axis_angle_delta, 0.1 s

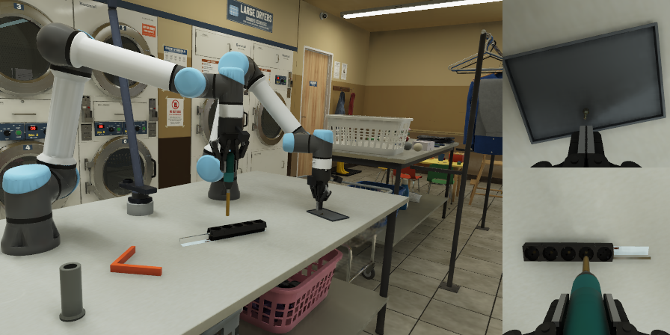R 426 30 1003, -1 0 -100, -32 -95 0, 32. L 531 468 807, 1 0 -100, 87 -50 1, 0. Camera 1199 -854 1196, -60 78 -17, 79 62 4

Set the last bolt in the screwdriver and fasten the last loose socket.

right position: 0.0 0.0 0.1; gripper: 2.2
left position: 0.0 0.0 -0.1
